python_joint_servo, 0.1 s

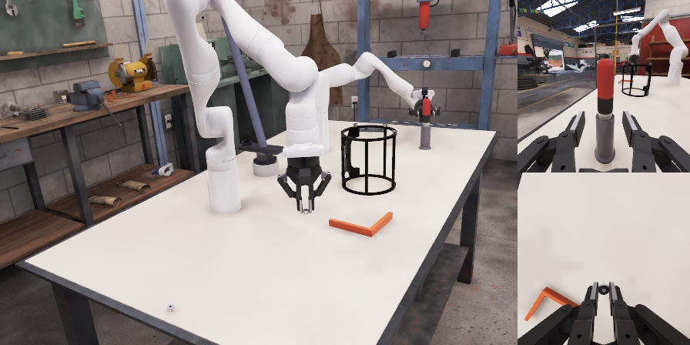R joints -55 33 -50 109 32 53 110, 431 -474 145, 0 -1 -100, -86 -51 0, 15. L joints -82 88 -48 65 -19 95 126, 450 561 128, 32 -95 0, -95 -32 0, 54. Camera 917 -1345 588, -54 77 -34, 83 55 -8
right.servo_j([-0.969, 0.581, -0.871, 1.899, 0.562, 0.921, 1.925])
right.gripper.move(0.015)
left.servo_j([-1.423, 1.533, -0.844, 1.135, -0.337, 1.655, 2.200])
left.gripper.move(0.054)

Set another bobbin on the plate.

right.servo_j([-0.897, 0.534, -0.909, 1.927, 0.518, 0.933, 1.865])
right.gripper.move(0.008)
